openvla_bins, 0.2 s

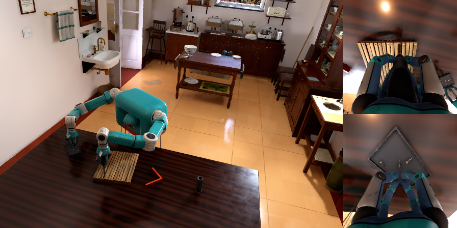R -765 234 2030, -8 87 49, -59 -43 68, 12, tips 0 -12 123, 12 0 123, 0 13 123, -12 0 123. L -440 308 1689, -11 85 51, -76 26 -60, 22, tips 0 20 123, 19 0 122, 0 -16 122, -16 0 122. Base. Camera 2069, 8 -87 -49

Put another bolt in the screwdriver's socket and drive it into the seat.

128 128 128 128 128 128 25 128 128 128 128 128 128 128 128 128 128 128 128 128 128 129 128 128 128 14 128 128 128 128 128 128 128 128 128 128 128 128 128 128 128
